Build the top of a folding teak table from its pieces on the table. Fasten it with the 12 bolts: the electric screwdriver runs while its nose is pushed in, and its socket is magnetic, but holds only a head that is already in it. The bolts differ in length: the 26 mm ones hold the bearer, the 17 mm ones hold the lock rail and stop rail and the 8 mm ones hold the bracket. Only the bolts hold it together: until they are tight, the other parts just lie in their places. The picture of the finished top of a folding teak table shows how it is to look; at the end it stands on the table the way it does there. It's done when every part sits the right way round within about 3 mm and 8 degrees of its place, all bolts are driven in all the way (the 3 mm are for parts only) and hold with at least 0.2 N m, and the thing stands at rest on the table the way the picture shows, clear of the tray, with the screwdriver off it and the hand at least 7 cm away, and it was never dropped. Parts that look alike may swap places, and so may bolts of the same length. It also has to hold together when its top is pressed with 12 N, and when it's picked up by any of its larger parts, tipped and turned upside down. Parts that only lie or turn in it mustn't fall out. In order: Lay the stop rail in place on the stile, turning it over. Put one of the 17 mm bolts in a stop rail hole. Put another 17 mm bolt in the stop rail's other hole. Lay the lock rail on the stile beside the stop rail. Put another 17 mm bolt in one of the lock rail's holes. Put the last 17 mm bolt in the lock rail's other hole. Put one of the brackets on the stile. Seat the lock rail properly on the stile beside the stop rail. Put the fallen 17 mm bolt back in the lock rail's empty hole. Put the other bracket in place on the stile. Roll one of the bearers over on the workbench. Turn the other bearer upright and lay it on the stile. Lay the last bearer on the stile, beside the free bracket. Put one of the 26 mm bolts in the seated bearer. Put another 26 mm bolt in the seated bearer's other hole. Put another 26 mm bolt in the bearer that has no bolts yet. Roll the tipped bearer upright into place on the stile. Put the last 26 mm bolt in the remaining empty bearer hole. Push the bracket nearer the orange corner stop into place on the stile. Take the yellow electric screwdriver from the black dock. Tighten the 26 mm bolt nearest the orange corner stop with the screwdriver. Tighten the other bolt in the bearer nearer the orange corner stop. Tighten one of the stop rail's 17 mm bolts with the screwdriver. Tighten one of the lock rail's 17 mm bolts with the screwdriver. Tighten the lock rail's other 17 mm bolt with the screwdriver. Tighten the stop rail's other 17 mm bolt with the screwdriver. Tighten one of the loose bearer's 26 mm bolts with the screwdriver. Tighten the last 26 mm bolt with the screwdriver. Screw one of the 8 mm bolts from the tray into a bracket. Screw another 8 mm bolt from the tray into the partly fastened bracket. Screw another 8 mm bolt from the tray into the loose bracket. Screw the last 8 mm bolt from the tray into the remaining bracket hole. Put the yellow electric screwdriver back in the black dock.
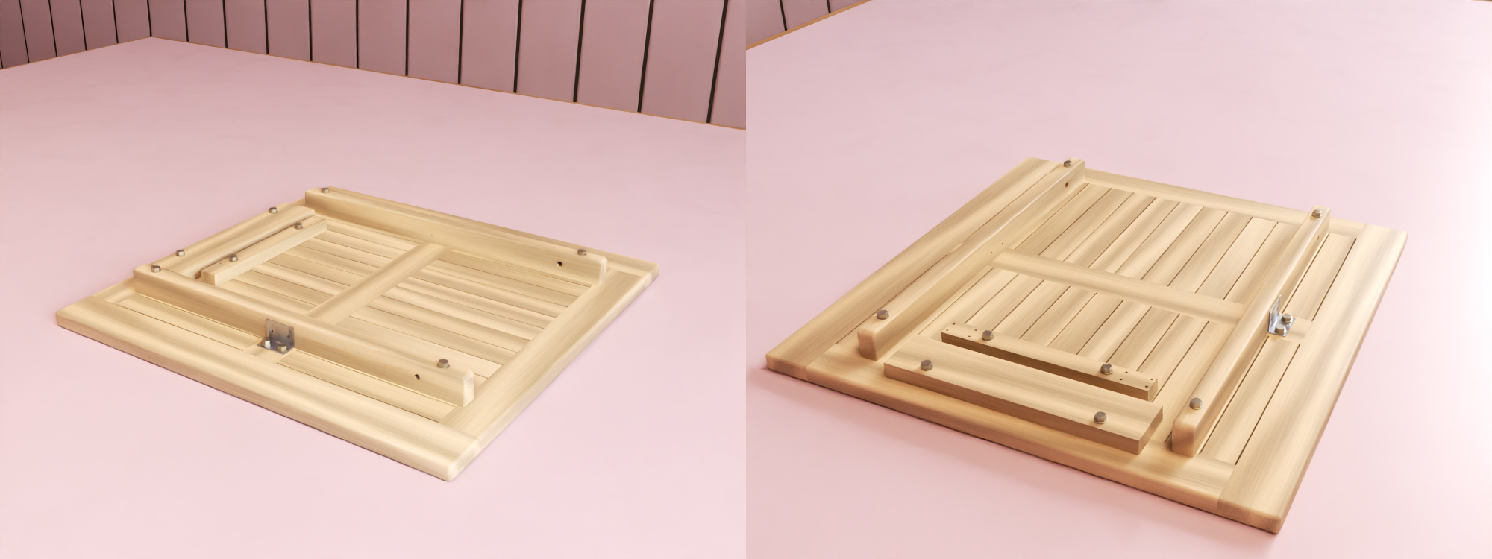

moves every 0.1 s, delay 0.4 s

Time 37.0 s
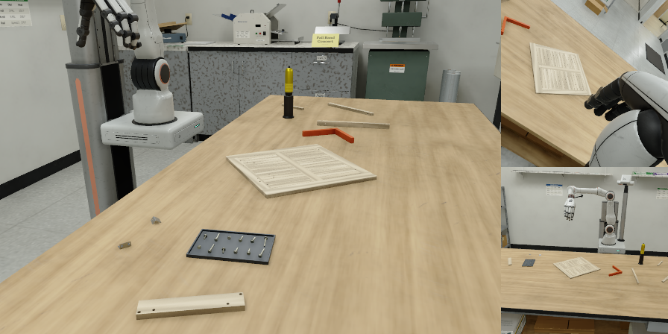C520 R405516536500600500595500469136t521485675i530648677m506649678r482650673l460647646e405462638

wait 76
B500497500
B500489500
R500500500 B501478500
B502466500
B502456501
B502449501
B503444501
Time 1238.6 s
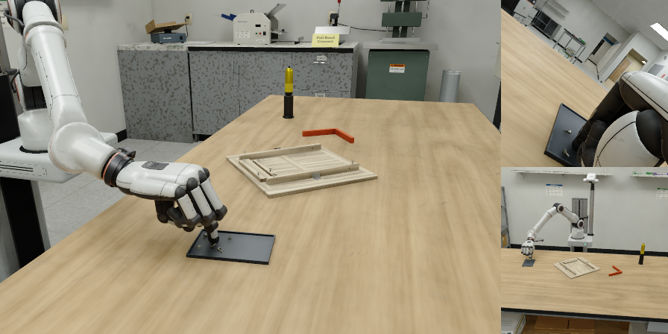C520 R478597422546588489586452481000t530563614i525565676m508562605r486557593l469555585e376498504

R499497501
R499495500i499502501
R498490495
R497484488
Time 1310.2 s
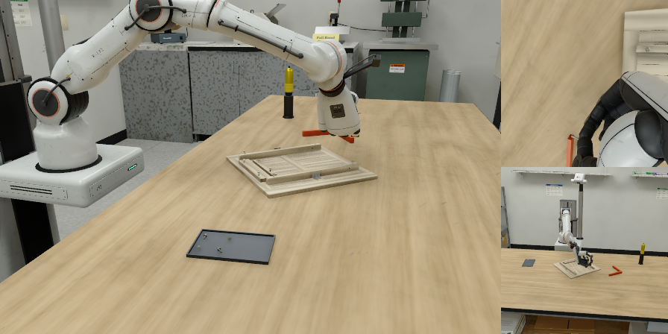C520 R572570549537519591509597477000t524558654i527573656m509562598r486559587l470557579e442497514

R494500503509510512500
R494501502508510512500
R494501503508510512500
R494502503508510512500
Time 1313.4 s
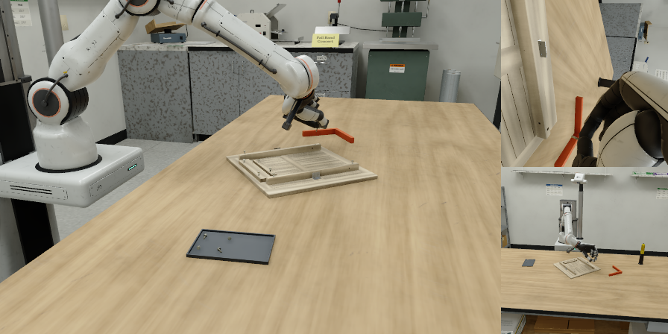C520 R549581559568561540446505584000t524558654i527573656m509562598r486559587l470557579e435488517

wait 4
R499499499500501500500
hold
R499500499
R498507498
R498515497
R498519496r500499501
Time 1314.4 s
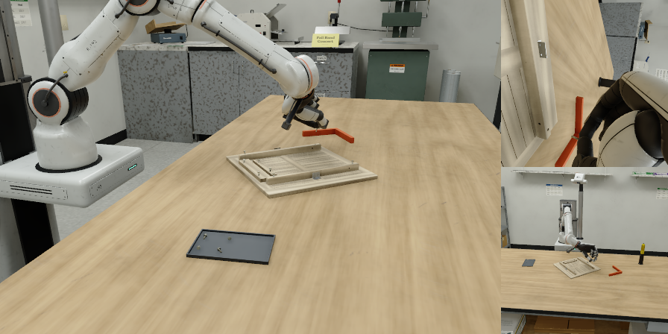C520 R549581559569561540447505585000t524558654i527573656m509562598r486559587l470557579e435488517

R498518496i500500501m500500501
R497511498
hold
hold
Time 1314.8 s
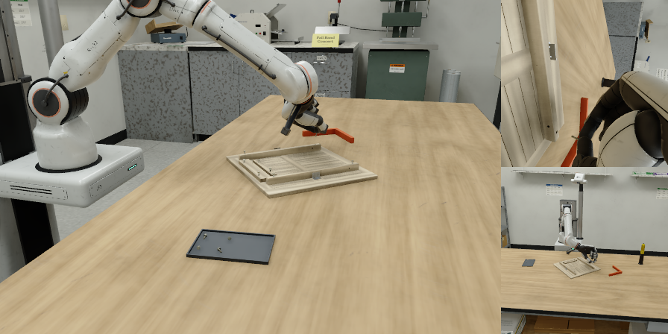C520 R549586559568561540447505585000t524558654i527573656m509562598r486559587l470557579e436489517

Rl500500501
hold
hold
hold
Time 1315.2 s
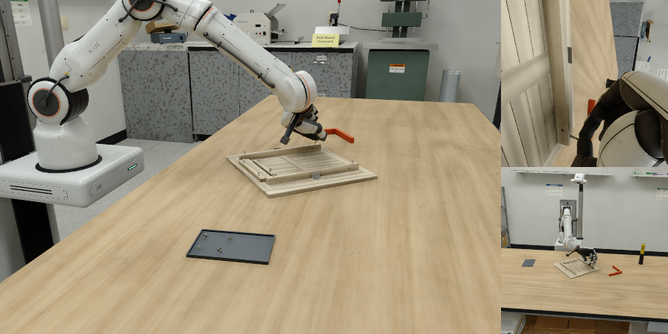C520 R549590558569561540447505585000t524558654i527573656m509562599r486558588l470557579e437491516

hold
hold
hold
Rr500500501
hold
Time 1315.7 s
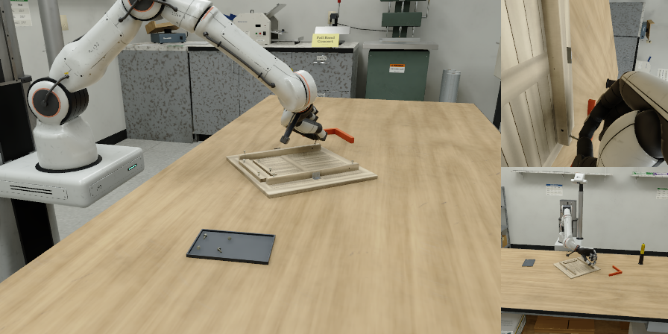C520 R549590558569561540447505585000t524558654i527573656m509562599r486558588l470557580e437491516

hold
hold
hold
hold
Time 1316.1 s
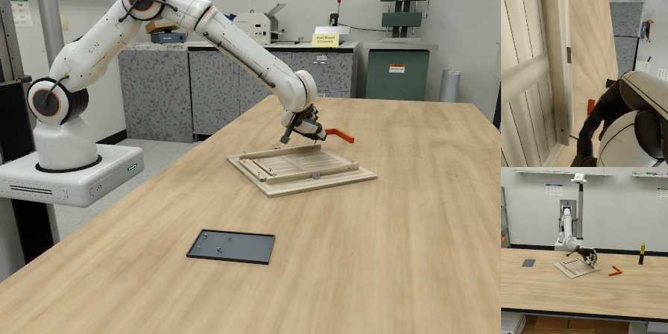C520 R549590558569561540447505585000t524558654i527573656m509562599r486558588l470557580e437491516

hold
hold
hold
hold
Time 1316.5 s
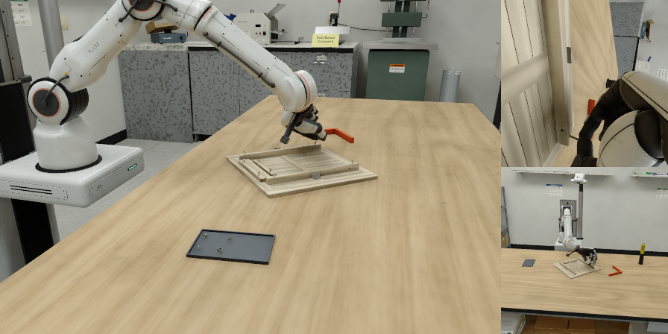C520 R549590558569561540447505585000t524558654i527573656m509562599r486558589l470557580e437491516

hold
hold
hold
hold
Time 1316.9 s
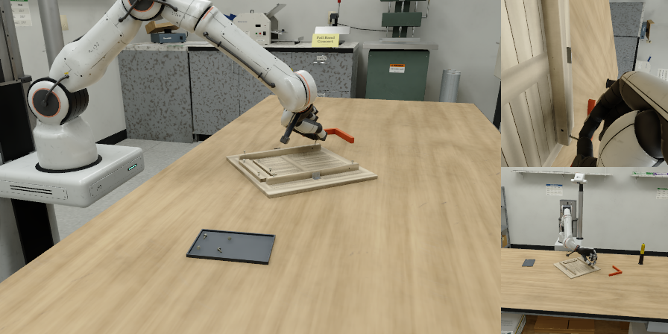C520 R549590558569561540447505585000t524558654i527573656m509562599r486558589l470557580e437491516

hold
hold
hold
hold
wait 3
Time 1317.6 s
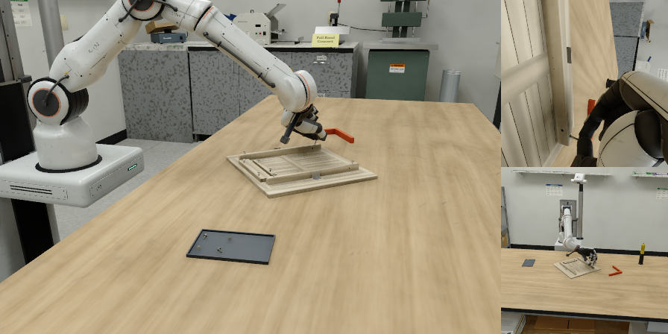C520 R549590558569561540447505585000t524558654i527573656m509562599r486558589l470557580e437491516

hold
hold
hold
hold
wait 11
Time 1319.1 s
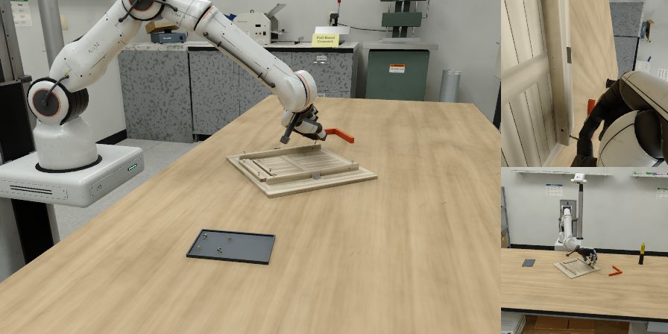C520 R549590558569561540447505585000t524558654i527573656m509562599r486558589l470557580e437491516

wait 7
R499499499
hold
hold
R499500500
R499500501
R500500501
R500500501
Ri500500499
R499500501i500499499m500499501
hold
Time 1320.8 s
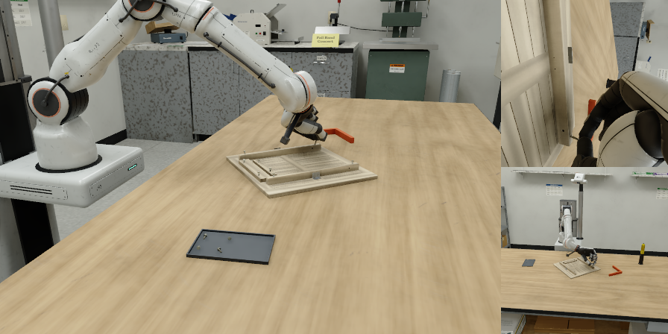C520 R549591558569561540447505585000t524558654i527573656m509562599r486558589l470557580e437491516

hold
R499500499t500501500
hold
hold
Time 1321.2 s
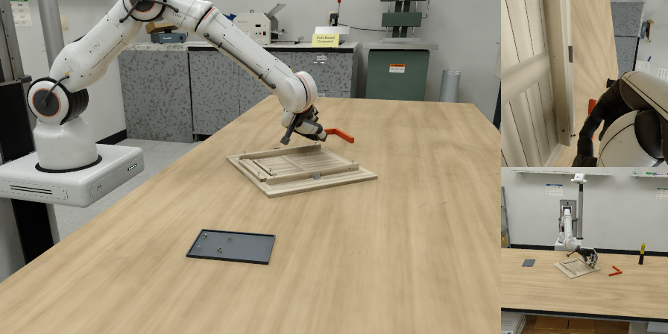C520 R549591559569561540447505585000t524559654i527574657m509562600r486558589l470557580e438492516

hold
hold
hold
hold
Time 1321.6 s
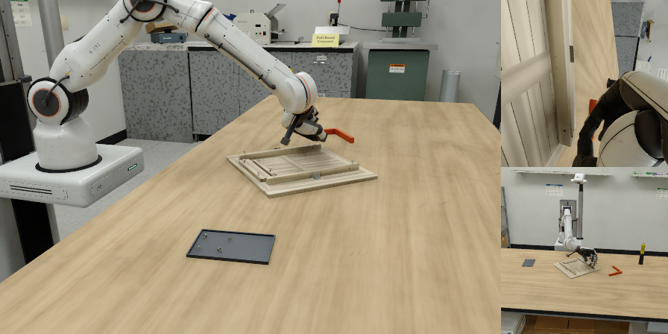C520 R549591559569561540447505585000t524559654i527574657m509562600r486558589l470557580e438492516

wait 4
R499498500
R499497499
hold
R498497497
R498496497
hold
hold
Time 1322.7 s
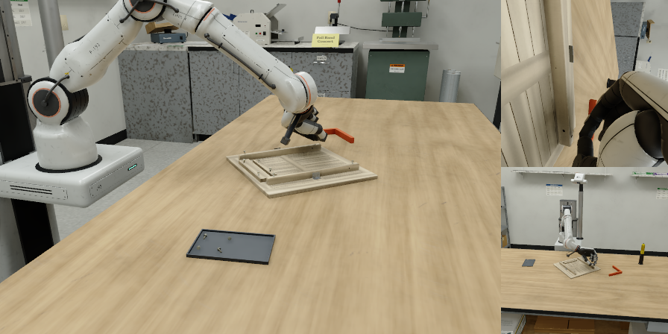C520 R549591559569561540447505585000t524559654i527574657m509562600r486558589l470557580e438492516

hold
hold
hold
hold
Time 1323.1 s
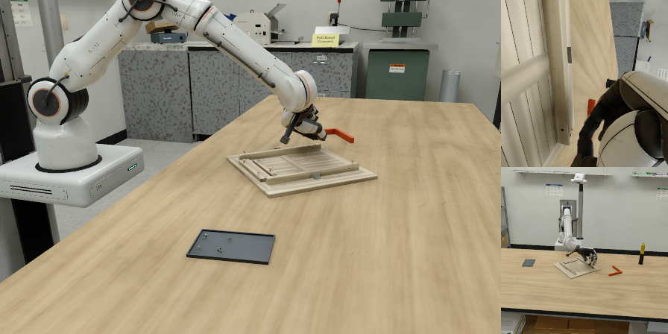C520 R549590558569561540447505585000t524559654i527574657m509562600r486558589l470557580e437491516

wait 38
R499498499
R499491499t500499500i500501499m500500501r500500501l500499501
R499483499t500496501i499504500m499500503r500500503l500499503
R499480500t500494501i499506500m499500505r500499505l500499504
R499481500
R499481500
R499480499i500501500
R499487499
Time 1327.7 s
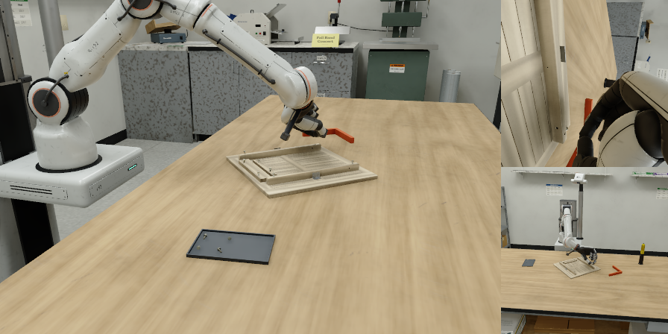C520 R549587558569561540447505585000t524558654i526575656m509562601r486558590l470556581e436490516

hold
R499499500
hold
hold
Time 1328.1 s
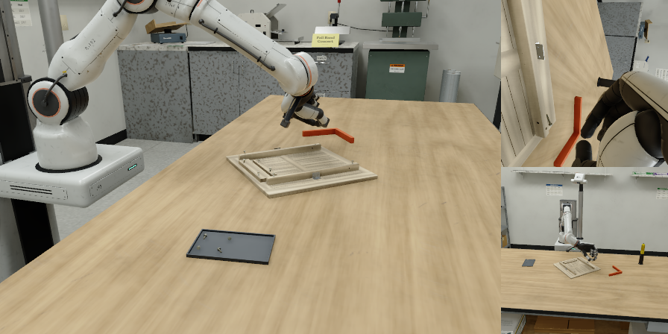C520 R549579558569561540447505585000t524553655i526580657m508562605r486557594l470556584e433487517

hold
hold
R499499499
hold
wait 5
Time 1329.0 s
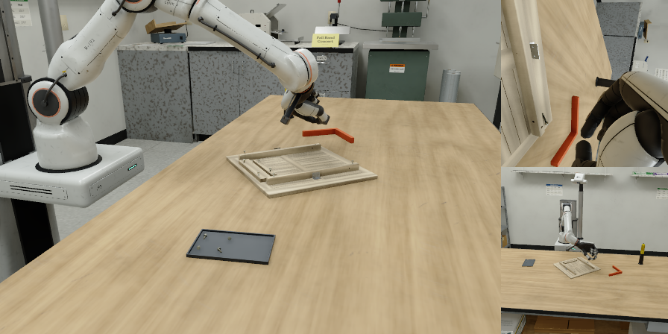C520 R549578558569561540447505585000t524553655i526580657m508562605r486557594l470556584e433487517

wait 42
R499499500500499499500t500498500i499502500
R499499499498498499500
R499500499496496498500i500502500
R498500499494494496500
R498501499492491495500
R498500499490490494500
R498501499488489493500
R498501499488488493500
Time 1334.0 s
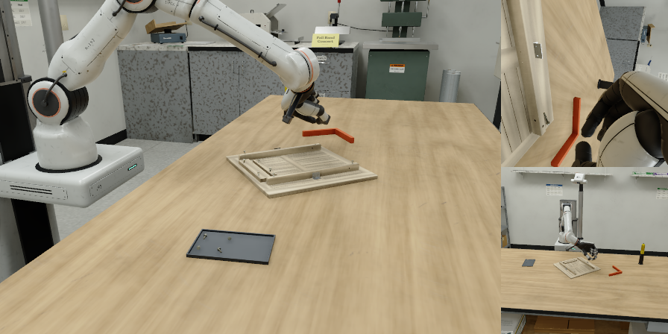C520 R549578558568561540444508582000t524551655i526582657m508562605r486557594l470556584e433487517

R498501499488488493500
R498501499489488493500
R498501499489488493500
R498502498489487494500
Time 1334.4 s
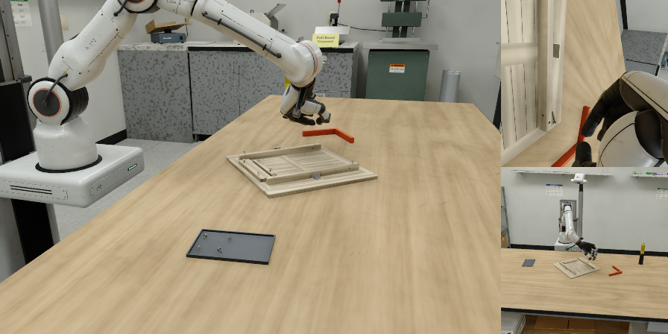C520 R548579558568561542434525571000t524551655i526583657m508562605r486557594l470556584e433487518

R498501499489487494500
R498501498489487494500
R498500499490487494500
R498501499490487494500
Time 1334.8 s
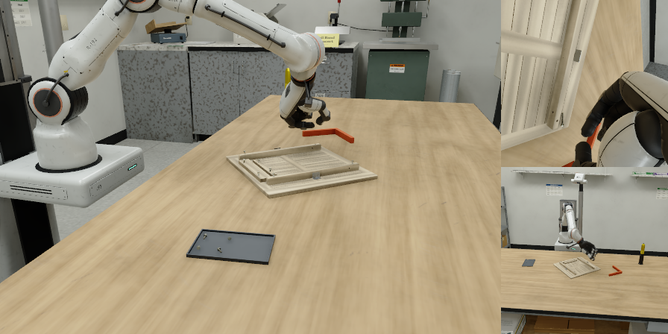C520 R548580557566560544426544551000t524551655i526583657m508562605r486557594l470556584e433487521

R498502499490487494500
R498501498490487494500
R498500498490487494500
R499500499491486495500
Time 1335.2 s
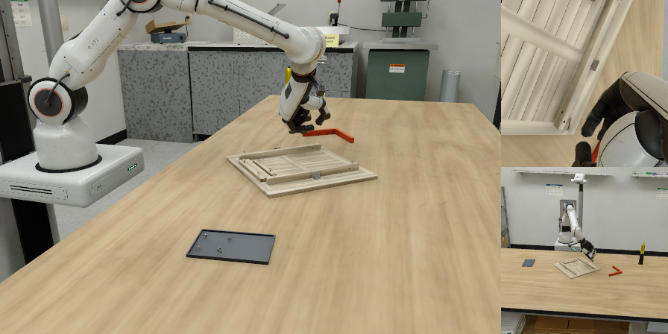C520 R547581557563561548423558527000t524551655i526583657m508562605r486557594l470556584e433487523

R499501499491486495500
R499502499490486495500
R498500499490486494500
R499500499491486495500
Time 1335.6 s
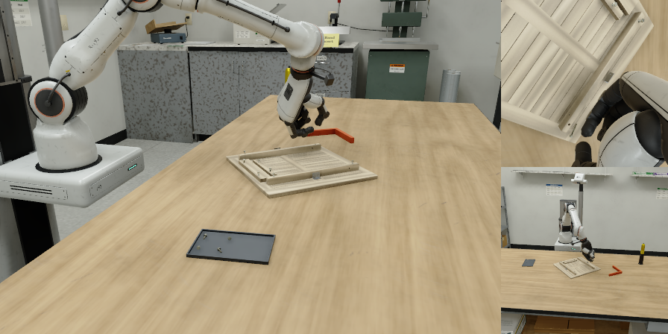C520 R546582557558563551426567502000t524551655i526583657m508562605r486557594l470556584e433486525

R499501499491486495500
R499501499491485495500
R498500499491485495500
R499500498491485496500
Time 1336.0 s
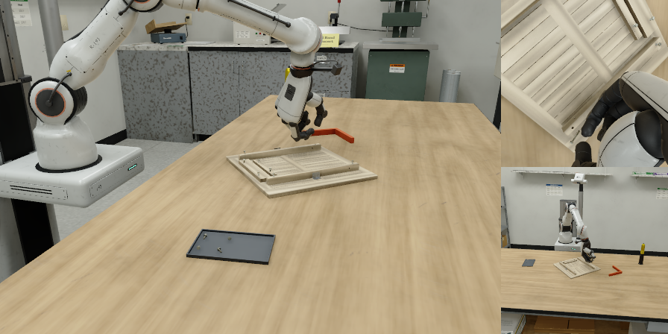C520 R546583557552566554434571476000t524551655i526583657m508562605r486557594l470556584e432486527

R499501499491486496500
R499501500491486496500
R498500500491485496500
R499500499491485496500
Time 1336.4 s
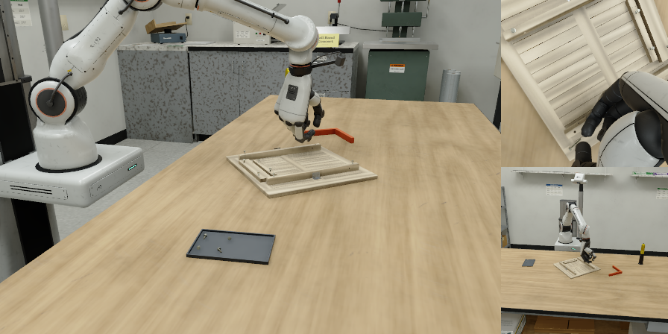C520 R545584556544570556448571452000t524551655i526583657m508562605r486557594l470556584e432486530

R499500500491485496500
R499500500492485496500
R499500500492485497500
R499501500491485497500
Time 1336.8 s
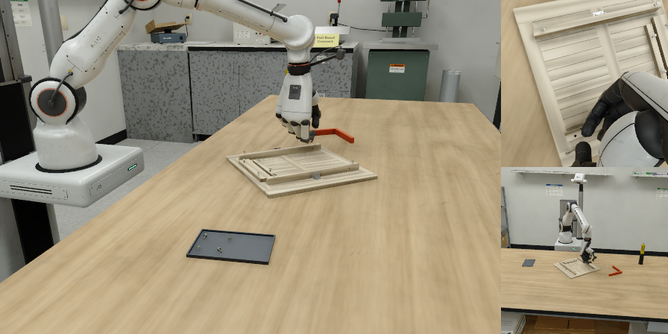C520 R545585556535576556465565433000t524551655i526583657m508562605r486557594l470556584e431485532

R499501500491485497500
R498500500491485497500
R499500500491485497500
R499500500491485497500
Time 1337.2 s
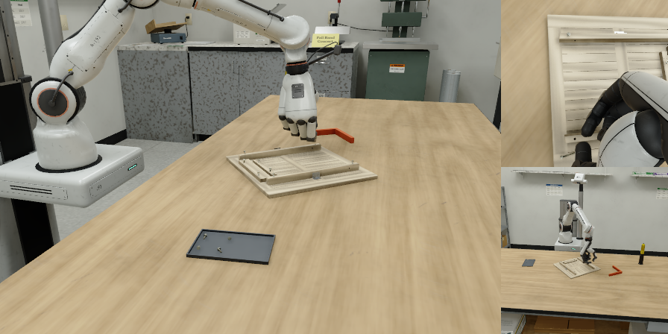C520 R544586556527580553484558420000t524551655i526583657m508562605r486557594l470556584e430484533

R499501500491485497500
R499500501491485497500
R498500501491485498500
R498500501491485498500
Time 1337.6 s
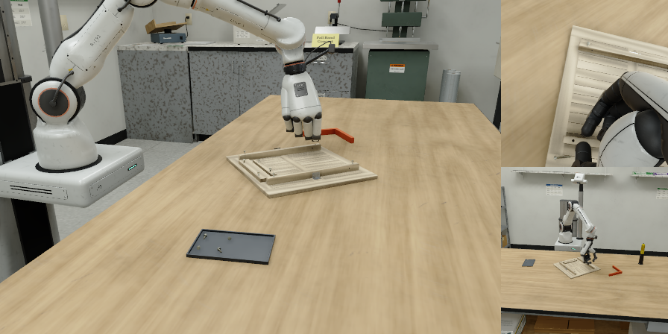C520 R544587556517587547509546411000t524551655i526583657m508562605r486557594l470556584e429484535

R499501501491485498500
R498501501491485498500
R498501501491485498500
R498500501491485497500
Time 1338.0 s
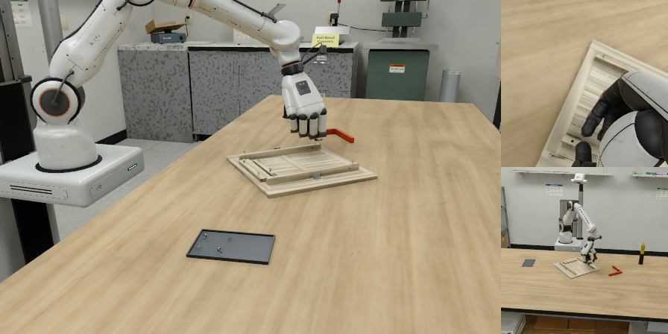C520 R543588556510592537532533411000t524551655i526583657m508562605r486557594l470556584e427483537

R498500501491485498500
R498500501490485498500
R498501501490485498500
R497501501490485498500
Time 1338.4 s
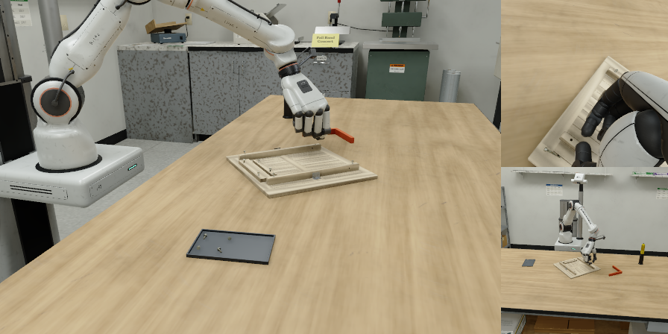C520 R543589556504597526553520418000t524551655i526583657m508562605r486557594l470556584e426482538

R497501501491486498500
R498501501492488499500
R498500501494490499500
R498500500496494499500
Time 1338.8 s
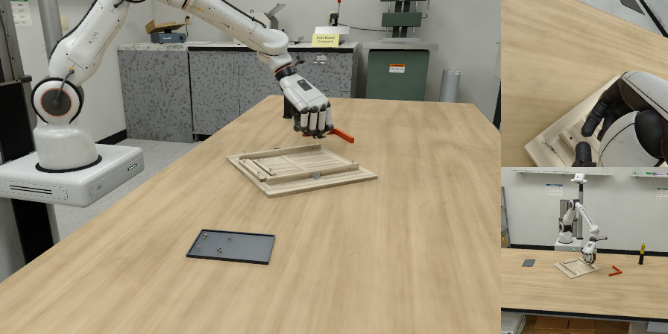C520 R542590555502599512572507430000t524551655i526583657m508562605r486557594l470556584e424480540

R498499500498497499500
R499499500
hold
R499499499500500500500
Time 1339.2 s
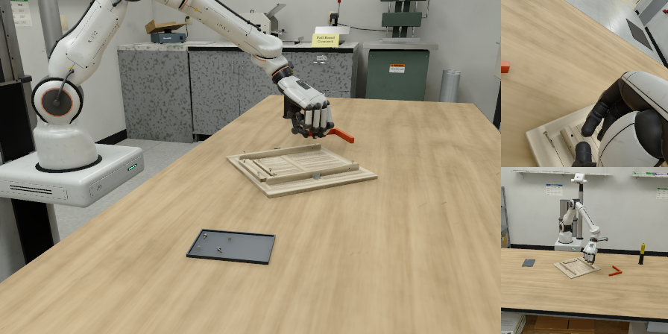C520 R542590555503600500584498445000t524551655i526583657m508562605r486557594l470556584e422480540

hold
hold
hold
hold
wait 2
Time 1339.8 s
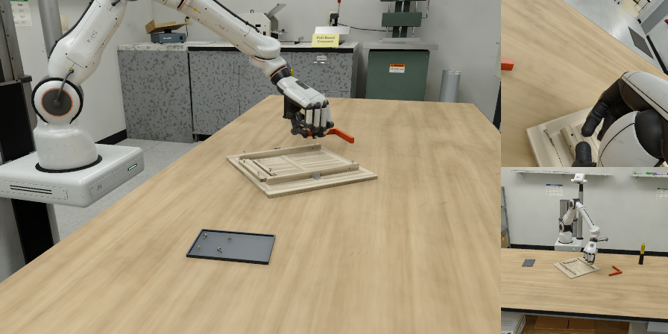C520 R542591555503600498585496448000t524551655i526583657m508562605r486557594l470556584e422479540

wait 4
R502502505
R507507513
R509510517
R509510517
R507509514
R504509509501499499500
R502509504
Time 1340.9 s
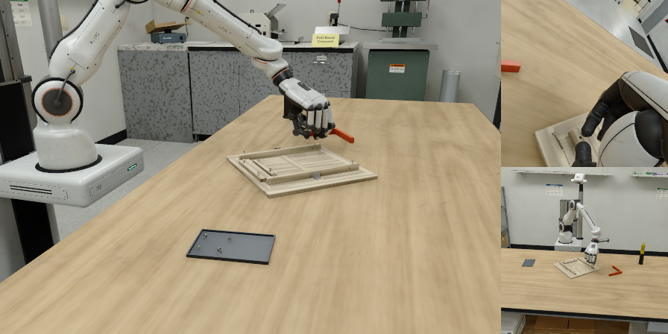C520 R544593559503600498585496448000t524551655i526583657m508562605r486557594l470556584e424481542

R500507500
R499504499500500500500
hold
hold
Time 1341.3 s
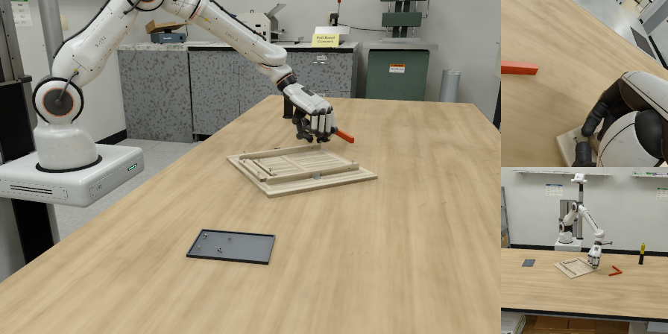C520 R547597565503600498586496449000t524551655i526583657m508562605r486557594l470556584e428486545

hold
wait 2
R499500500
R499501500
R499502500
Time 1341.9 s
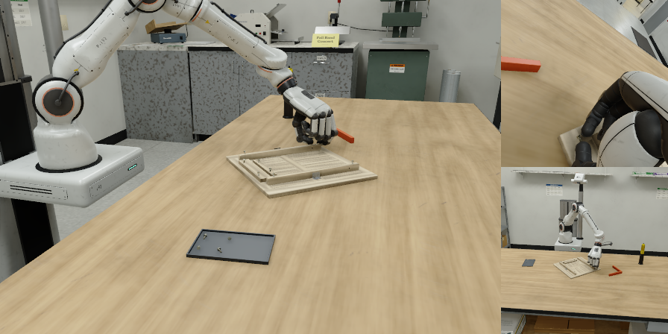C520 R547599565503600498586496449000t524551655i526583657m508562605r486557594l470556584e429487546

R499501499
R499501499
R498502499
hold
hold
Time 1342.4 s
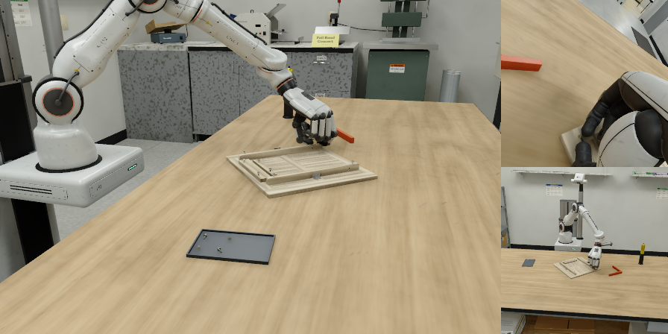C520 R547600565503600498586496449000t524551655i526583656m508562605r486557594l470556584e429487546

R499501500t500505500i500496501
hold
Rt500505500i500496500
Rt500504500i500495500
R498502499t500503500
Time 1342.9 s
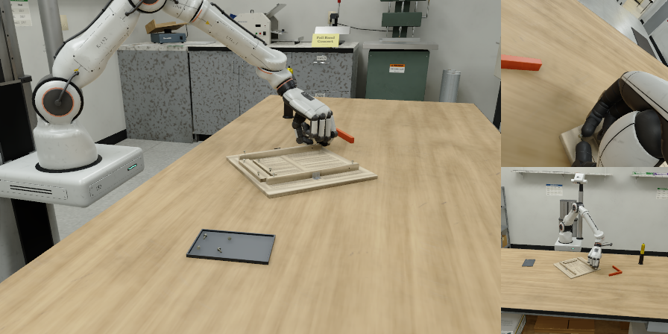C520 R547600565503600498586496449000t524551654i526582656m508562605r486557594l470556584e429487546

Rt500499500i500499501
Rt500501499i500499500m500500499r500501499l500500499
Rt501504499i501497499m500500495r500500496l501500496
Rt501504499r500500496
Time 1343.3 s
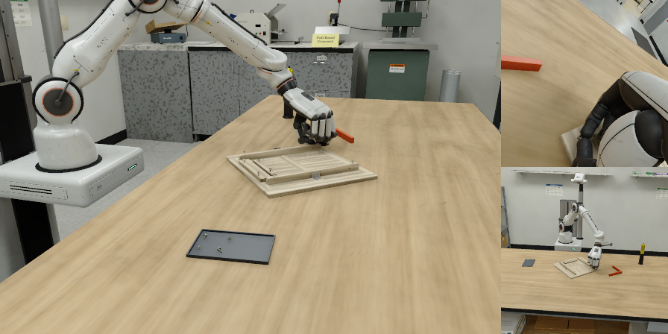C520 R547600565503600498586496449000t524557655i526578656m508562605r486557594l470556584e429487546

Ri500498499m500500495r500500496l501501496
R499501500m500500496r500500496l501501496
R499500500m500500496r500500496
R498496499i500499500m500500496r499501496l500501497
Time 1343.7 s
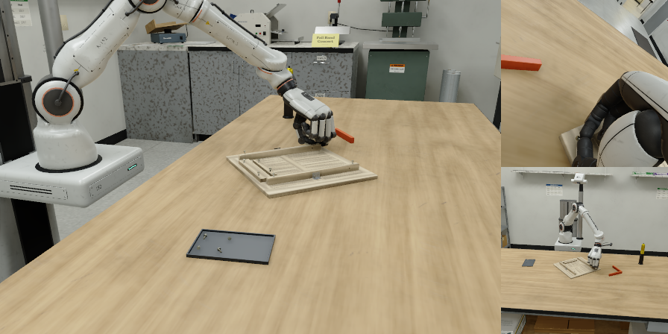C520 R547601564503600498586496449000t524558654i527575656m509562604r486557593l470556583e429487546

R498491499m500500496r499501497l500501498
R499486500r499502498
R500484500
R499485499
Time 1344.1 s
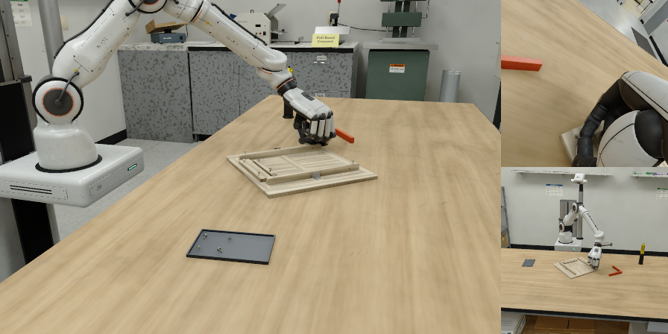C520 R547600565503600498586496449000t525558654i527575656m509562598r487557587l470557578e429487546

R499490499
hold
hold
hold
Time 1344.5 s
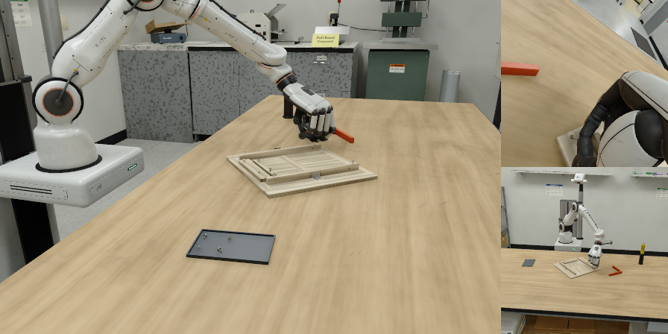C520 R547596565503600498586496449000t525559654i527575656m509562594r485559584l470558576e428485545

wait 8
R499502499
R499508500
R499512500
R498511500
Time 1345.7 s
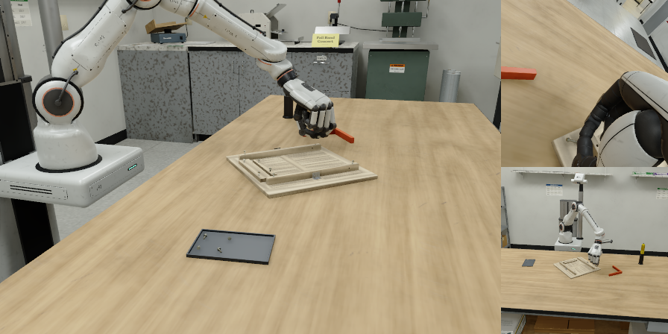C520 R547594565503600498586496449000t525559654i527575656m509562594r485559584l470558576e427485545

R498507499
hold
hold
hold
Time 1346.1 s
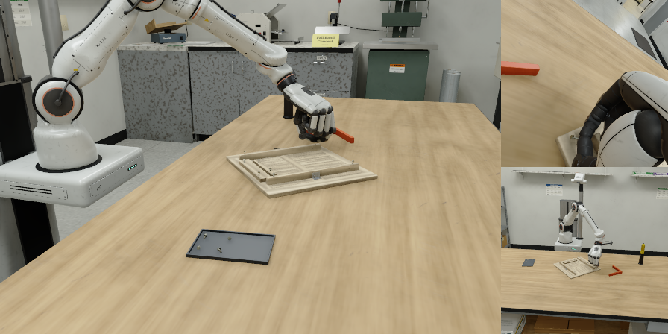C520 R547597565503600498586496449000t525559654i527575656m509562594r485559584l470558576e428486546

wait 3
Rt500500499i500501500m500500502r500500502l500500502
Rt500496500i500504500m500500507r501498504l500499502
Rt500493501i499507501m500500509r501496506l501496505
Rm500500508r501497505l501497505
Rm500500505r500500506l500499506
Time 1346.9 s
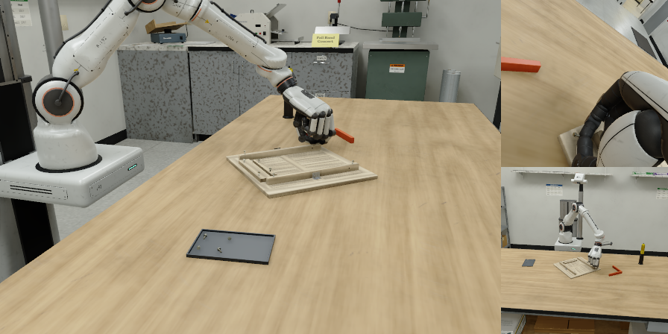C520 R547599565503600498586496449000t525559654i527575656m509562594r485559584l470558576e429486546

hold
hold
hold
hold
